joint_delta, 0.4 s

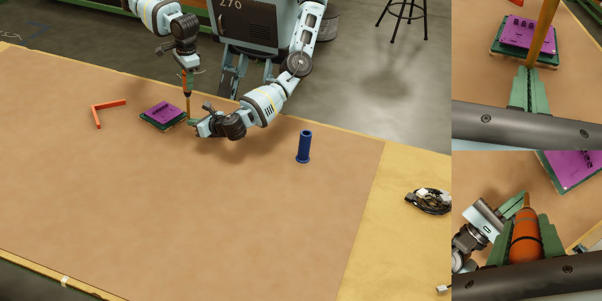R joints 108 14 -88 81 -93 91 107, 524 -29 209, 0 0 -100, -64 -77 0, 31. L joints 74 10 -66 42 -54 74 -102, 528 -17 54, -28 -89 -36, -95 30 0, 2. Torso joints 452. Base. Camera 1856 671 1161, -71 -30 -64, -40 92 2

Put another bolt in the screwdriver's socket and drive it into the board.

R501502500505497499516469 L500500500501500500500498
